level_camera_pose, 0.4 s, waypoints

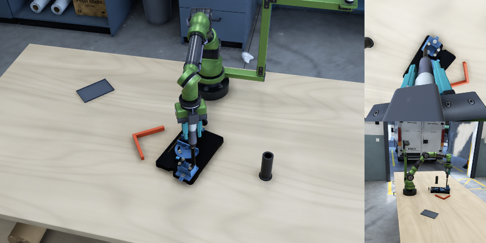R -22 1058 1026, 1 100 -4, -98 0 -19, 34. Camera 1287, -4 70 71, 100 5 0
R495765506501600496402500481034

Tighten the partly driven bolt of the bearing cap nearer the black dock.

R495766506501600496402500481000
